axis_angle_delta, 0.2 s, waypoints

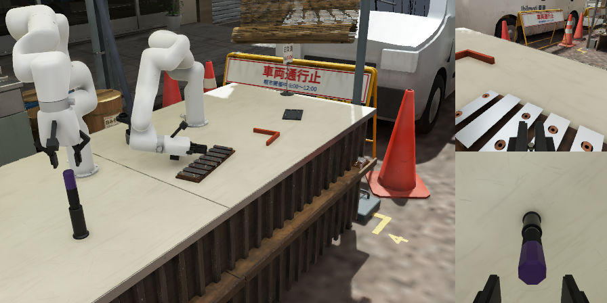R 435 -587 257, 0 0 -100, -68 -73 0, 54. L 385 13 56, 69 69 -21, 71 -71 0, 6. Camera 1492 -1143 757, -58 70 -41, 78 63 -3

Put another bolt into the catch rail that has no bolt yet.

right position: 0.0 0.0 0.0
left position: 0.0 0.0 -0.1; gripper: 0.0
